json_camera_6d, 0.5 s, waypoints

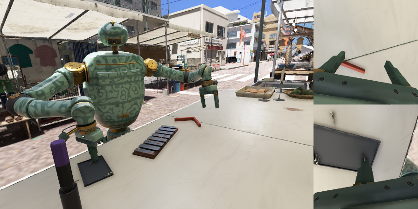R -251 212 649, 9 95 31, -87 -8 49, 0. L 323 8 974, 17 98 8, 38 1 -93, 105. Base. Camera 374, -5 -97 -25
{"right": {"position": [-0.251, 0.212, 0.649], "rotation": [-0.486, 0.311, -0.817, -0.870, -0.080, 0.486], "gripper": 0.000}, "left": {"position": [0.323, 0.008, 0.974], "rotation": [0.911, -0.186, 0.369, 0.377, 0.009, -0.926], "gripper": 0.105}, "base": [0.000, 0.000, 0.000]}

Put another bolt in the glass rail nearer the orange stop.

{"right": {"position": [-0.252, 0.207, 0.647], "rotation": [-0.481, 0.239, -0.843, -0.875, -0.074, 0.478], "gripper": 0.014}, "left": {"position": [0.323, 0.009, 0.974], "rotation": [0.910, -0.186, 0.369, 0.377, 0.009, -0.926], "gripper": 0.105}, "base": [0.000, 0.000, 0.000]}
